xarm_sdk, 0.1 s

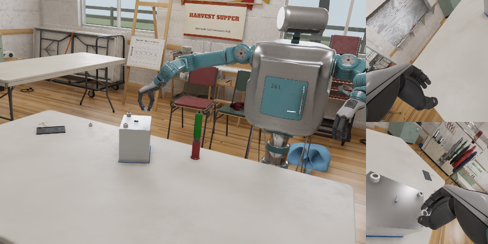R 401 -604 978, 3 0 -100, 5 -100 1, 15, tips 15 30 124, 22 59 126, 4 59 125. L 433 263 1047, -1 0 -100, -94 34 1, 36, tips 15 -21 125, 21 -73 126, 4 -72 126. Base. Camera 1738 201 1459, -86 -39 -33, -43 90 7
right.set_servo_cartesian([401.1, -604.0, 977.7, 179.7, -1.7, 2.9])
right.set_gripper_position(129)
right.move_thumb(14.7, 29.5, 124.4)
right.move_index(21.6, 59.0, 126.0)
right.move_middle(4.1, 59.2, 125.3)
left.set_servo_cartesian([433.0, 262.9, 1047.3, 179.5, -0.4, -109.7])
left.set_gripper_position(321)
left.move_thumb(14.7, -21.1, 124.6)
left.move_index(21.5, -72.6, 125.6)
left.move_middle(4.0, -72.3, 125.6)
base.move(0.0, 0.0, 0.0)

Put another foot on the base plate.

right.set_servo_cartesian([400.7, -604.1, 976.2, 179.7, -1.7, 2.9])
right.set_gripper_position(5)
right.move_thumb(15.9, 35.9, 123.0)
right.move_index(21.4, 54.0, 124.6)
right.move_middle(4.5, 58.3, 124.7)
left.set_gripper_position(323)
left.move_thumb(14.9, -21.3, 124.6)
left.move_index(21.4, -72.2, 125.6)
left.move_middle(4.0, -72.4, 125.5)
